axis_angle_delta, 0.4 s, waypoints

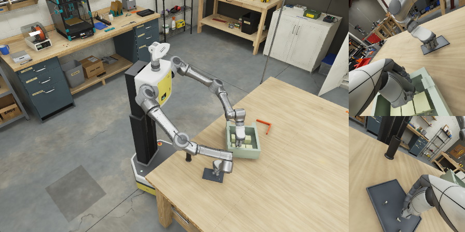R 654 -261 12, 0 0 -100, -61 79 0, 0, tips 19 44 122, 20 56 123, 7 48 69, -11 46 61. L 732 -16 123, 0 7 -100, -48 87 6, 21, tips 15 -31 133, 27 -68 134, 8 -69 134, -11 -46 60. Base. Camera 844 -1337 1554, -32 66 -68, 91 42 -1

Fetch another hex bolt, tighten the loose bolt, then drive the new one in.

right position: 0.0 -0.1 1.3; rotation: -0.93 -0.36 0.06 0.4; thumb: 0.0 0.4 -0.1; index: 0.1 -0.4 -0.1; middle: 0.0 0.0 0.0; ring: 0.0 0.0 0.0
left position: 0.0 0.1 0.1; rotation: 0.64 0.61 0.46 0.1; gripper: 0.6; thumb: -0.4 -3.4 -1.4; index: -0.3 1.4 -0.5; middle: -0.2 1.7 -0.8; ring: 0.0 0.1 0.0
base: 0.0 0.0 0.0
